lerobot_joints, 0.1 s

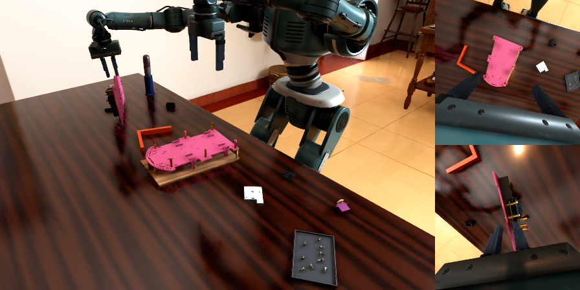R joints 74 46 -54 43 -113 103 -71, 541 -494 186, -10 5 -99, 88 -46 -11, 24. L joints 110 15 -92 87 -71 94 -108, 448 10 338, 0 0 -100, 0 100 0, 110. Torso joints 402. Base. Camera 1030 791 634, -54 -67 -51, -78 62 0
{"right_j1.pos": 73.5, "right_j2.pos": 46.4, "right_j3.pos": -54.4, "right_j4.pos": 43.0, "right_j5.pos": -112.9, "right_j6.pos": 103.3, "right_j7.pos": -70.9, "right_grip.pos": 21, "left_j1.pos": 109.8, "left_j2.pos": 14.7, "left_j3.pos": -92.5, "left_j4.pos": 86.6, "left_j5.pos": -71.0, "left_j6.pos": 93.7, "left_j7.pos": -107.9, "left_grip.pos": 100, "t1.pos": 402.0, "forward.pos": 0.0, "left.pos": 0.0, "turn_left.pos": 0.0}

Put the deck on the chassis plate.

{"right_j1.pos": 73.1, "right_j2.pos": 46.6, "right_j3.pos": -54.3, "right_j4.pos": 43.3, "right_j5.pos": -112.8, "right_j6.pos": 103.1, "right_j7.pos": -70.8, "right_grip.pos": 21, "left_j1.pos": 109.8, "left_j2.pos": 14.7, "left_j3.pos": -92.5, "left_j4.pos": 86.6, "left_j5.pos": -71.0, "left_j6.pos": 93.7, "left_j7.pos": -107.9, "left_grip.pos": 100, "t1.pos": 401.9, "forward.pos": -0.1, "left.pos": 0.0, "turn_left.pos": 0.0}
